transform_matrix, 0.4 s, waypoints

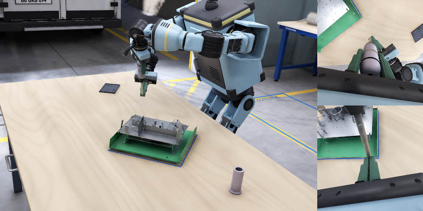R 495 65 893, 44 62 -65, 83 -56 2, 2. L 537 124 1044, -22 -30 -93, 1 -95 30, 36. Base. Camera 1231 1580 1546, -44 -81 -39, -89 46 6
right matrix: 0.355 0.827 0.436 0.495 0.550 -0.562 0.618 0.065 0.756 0.020 -0.654 0.893; gripper: 0.002
left matrix: 0.974 0.009 -0.224 0.537 -0.060 -0.953 -0.298 0.124 -0.216 0.304 -0.928 1.044; gripper: 0.036
base: 0.000 0.000 0.000

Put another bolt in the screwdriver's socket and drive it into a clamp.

right gripper: 0.000
left matrix: 0.974 0.009 -0.225 0.536 -0.060 -0.952 -0.300 0.123 -0.217 0.306 -0.927 1.041; gripper: 0.000
